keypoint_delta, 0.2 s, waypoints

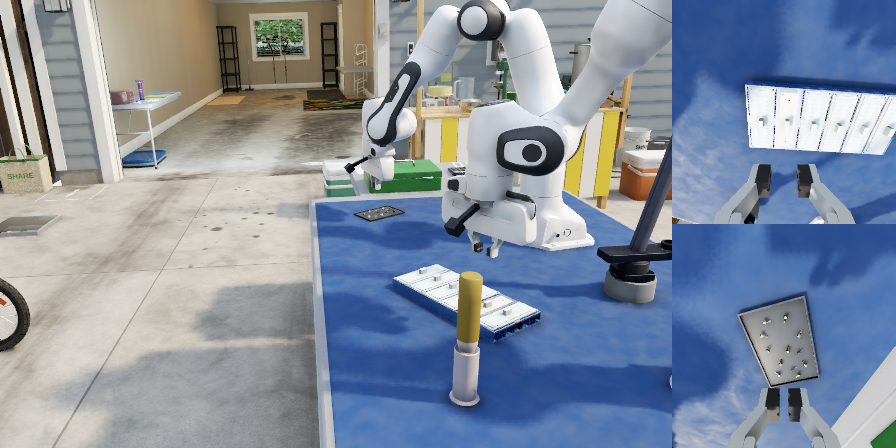R 119 457 1718, 0 100 0, -31 0 95, 7. L 283 397 981, 0 100 0, -60 1 80, 22. Camera 1322, -1 33 95, 100 3 0

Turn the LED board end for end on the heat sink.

R500500500502500496499500504 L516545517501499502497500499
